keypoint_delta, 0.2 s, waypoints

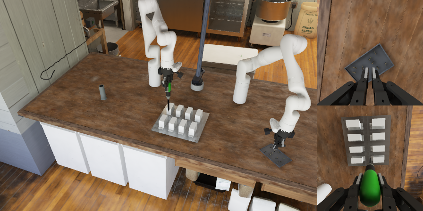R 30 910 1324, 2 100 -1, -42 0 -91, 34. L 617 1104 1008, -7 100 5, 11 -4 99, 7. Camera 1190, -2 62 78, 100 3 0

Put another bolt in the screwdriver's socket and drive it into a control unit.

R486520500492501495504501511 L530508485513503495514501486
